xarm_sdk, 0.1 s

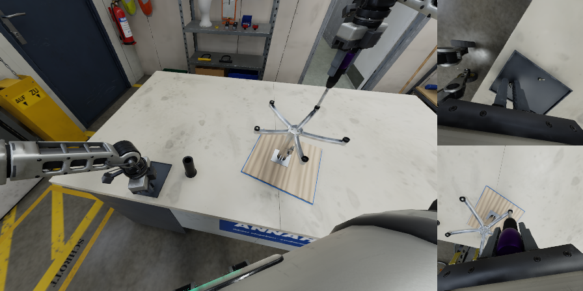R 475 -539 342, 0 0 -100, 0 -100 0, 37. L 440 139 15, 0 0 -100, 99 -14 0, 12. Base. Head -18 50. Camera 113 -24 572, 61 -20 -77, -31 -95 0
right.set_servo_cartesian([475.3, -539.3, 342.3, 179.8, -0.3, -0.3])
right.set_gripper_position(283)
left.set_servo_cartesian([440.3, 139.4, 15.4, 179.9, -0.1, 81.8])
left.set_gripper_position(91)
base.move(0.0, 0.0, 0.0)
head.move(-18.0, 50.0)

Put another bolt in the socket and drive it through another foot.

right.set_servo_cartesian([475.2, -539.1, 343.4, 179.8, -0.3, -0.3])
right.set_gripper_position(207)
left.set_servo_cartesian([439.9, 130.0, 16.0, 179.9, 0.0, 89.4])
